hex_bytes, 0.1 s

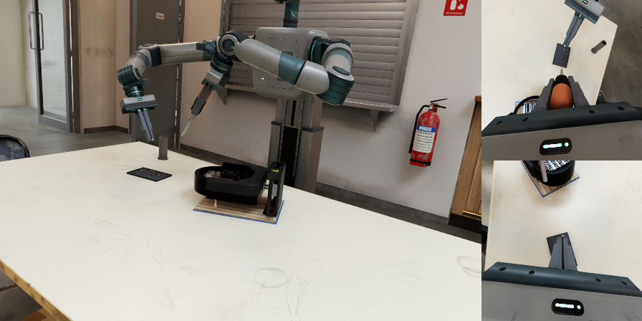R -317 327 1437, 41 85 -33, -76 12 -64, 2. L -135 182 1326, -41 85 32, 13 -30 95, 35. Base. Camera 475, 2 26 97, 100 -8 0

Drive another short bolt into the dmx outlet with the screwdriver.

8218067DE81282F753FF68AD82D8907BE85A804CD3800800800
